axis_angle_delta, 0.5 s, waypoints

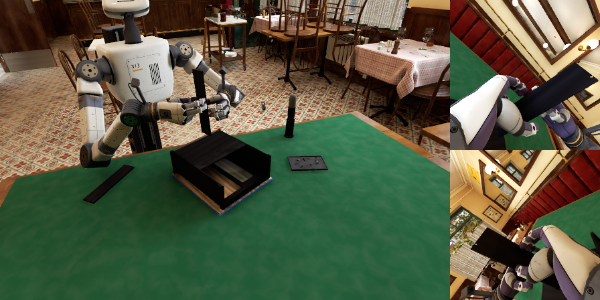R 561 -17 1090, -1 100 0, 100 1 0, 36, tips 13 22 124, 24 71 125, 7 74 125, -10 43 56, -22 42 51. L 563 5 1052, 3 -100 0, -100 -3 -7, 69, tips 15 -5 124, 24 -89 126, 6 -89 125, -10 -40 66, -21 -40 59. Base. Camera 1276 -469 1441, -66 51 -55, 63 77 -4

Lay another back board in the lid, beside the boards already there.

right position: 0.0 0.0 0.0; gripper: 2.1; thumb: 0.5 2.7 -0.9; index: -0.2 -1.2 -0.3; middle: -0.1 -1.5 -0.5; ring: 0.0 0.0 0.0; little: 0.0 0.0 0.0
left position: 0.0 0.1 -0.1; rotation: -0.65 0.24 -0.72 0.3; gripper: 5.8; thumb: 0.0 -0.6 0.0; index: 0.0 0.4 0.0; middle: 0.0 0.5 0.0; ring: 0.0 -0.1 0.0; little: 0.0 0.0 -0.1
base: 0.0 0.0 0.0
